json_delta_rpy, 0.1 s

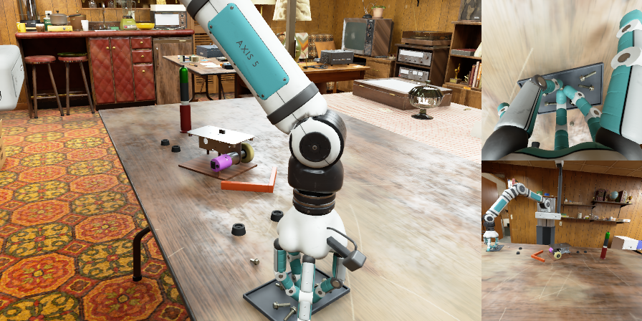R 544 -403 19, 0 1 -100, -60 80 1, 5, tips 0 -11 145, 109 -35 133, 7 8 146, -7 8 146, -106 -34 135. Base. Camera 230 -858 437, 38 86 -35, 92 -40 0

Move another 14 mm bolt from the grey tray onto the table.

{"arm": {"position": {"x": 1.0, "y": 4.8, "z": 5.9}, "rotation": {"roll": -0.1, "pitch": -0.4, "yaw": -1.0}, "grip": 0.00, "index": {"index_x": -3.0, "index_y": 1.1, "index_z": 2.5}, "little": {"little_x": 1.1, "little_y": 1.0, "little_z": 0.7}}}
